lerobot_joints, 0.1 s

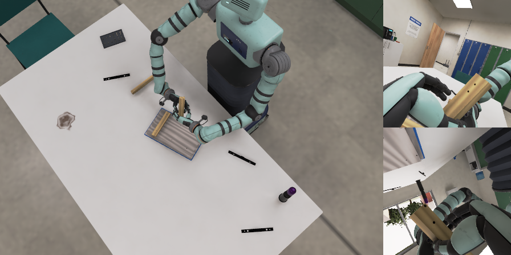R joints 70 28 -118 65 -105 -86 120, 460 21 173, 50 80 35, -81 57 -15, 23, tips 13 21 104, 18 56 105, 4 57 105. L joints 28 13 -8 81 117 -87 22, 460 30 214, -48 -81 -34, -82 56 -16, 48, tips 13 -8 105, 18 -69 106, 4 -68 106. Torso joints 312. Base. Camera 829 668 1909, -19 -29 -94, -76 64 -5
{"right_j1.pos": 70.3, "right_j2.pos": 28.5, "right_j3.pos": -117.7, "right_j4.pos": 64.7, "right_j5.pos": -104.7, "right_j6.pos": -85.9, "right_j7.pos": 120.2, "right_grip.pos": 29, "right_thumb_x.pos": 12.8, "right_thumb_y.pos": 20.7, "right_thumb_z.pos": 104.4, "right_index_x.pos": 17.5, "right_index_y.pos": 56.2, "right_index_z.pos": 105.2, "right_middle_x.pos": 3.7, "right_middle_y.pos": 56.7, "right_middle_z.pos": 104.9, "left_j1.pos": 27.9, "left_j2.pos": 12.8, "left_j3.pos": -7.8, "left_j4.pos": 80.9, "left_j5.pos": 116.7, "left_j6.pos": -86.6, "left_j7.pos": 22.0, "left_grip.pos": 59, "left_thumb_x.pos": 12.8, "left_thumb_y.pos": -8.2, "left_thumb_z.pos": 105.0, "left_index_x.pos": 17.6, "left_index_y.pos": -68.9, "left_index_z.pos": 105.5, "left_middle_x.pos": 3.5, "left_middle_y.pos": -68.1, "left_middle_z.pos": 105.7, "t1.pos": 311.9, "forward.pos": 0.0, "left.pos": 0.0, "turn_left.pos": 0.0}

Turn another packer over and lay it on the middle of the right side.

{"right_j1.pos": 70.4, "right_j2.pos": 28.5, "right_j3.pos": -117.7, "right_j4.pos": 64.8, "right_j5.pos": -104.7, "right_j6.pos": -85.8, "right_j7.pos": 120.2, "right_grip.pos": 10, "right_thumb_x.pos": 13.7, "right_thumb_y.pos": 31.9, "right_thumb_z.pos": 101.6, "right_index_x.pos": 17.7, "right_index_y.pos": 49.3, "right_index_z.pos": 103.6, "right_middle_x.pos": 3.2, "right_middle_y.pos": 52.5, "right_middle_z.pos": 103.9, "left_j1.pos": 27.5, "left_j2.pos": 13.3, "left_j3.pos": -10.0, "left_j4.pos": 81.7, "left_j5.pos": 116.5, "left_j6.pos": -83.8, "left_j7.pos": 21.1, "left_grip.pos": 54, "left_thumb_x.pos": 12.8, "left_thumb_y.pos": -10.8, "left_thumb_z.pos": 105.0, "left_index_x.pos": 17.7, "left_index_y.pos": -67.1, "left_index_z.pos": 105.5, "left_middle_x.pos": 3.5, "left_middle_y.pos": -66.5, "left_middle_z.pos": 105.7, "t1.pos": 311.3, "forward.pos": 0.0, "left.pos": -0.1, "turn_left.pos": 0.0}
